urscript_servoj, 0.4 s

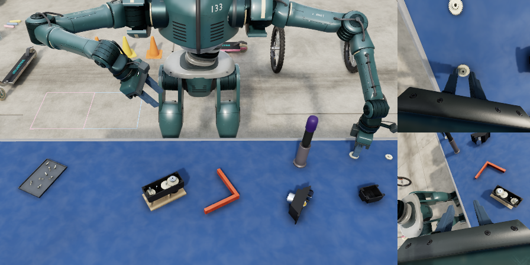R joints 99 62 -91 118 -58 67 -23, 376 -131 311, -8 59 -81, 96 -17 -21, 45. L joints 65 81 -98 75 96 -58 -121, 358 587 30, 0 0 -100, 92 -39 0, 25. Torso joints 413. Base. Camera 1232 11 1035, -69 -1 -72, 0 100 -1
servoj([1.7322, 1.0769, -1.5874, 2.0671, -1.0145, 1.1673, -0.4035]) # right
rq_move(152) # right
servoj([1.1359, 1.4194, -1.7079, 1.3056, 1.6676, -1.0059, -2.1091]) # left
rq_move(196) # left
set_torso([0.413])
set_base([0.000, 0.000, 0.0000])

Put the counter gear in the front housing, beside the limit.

servoj([1.1040, 1.3956, -1.7161, 1.2754, 1.6830, -0.9669, -2.1190]) # left
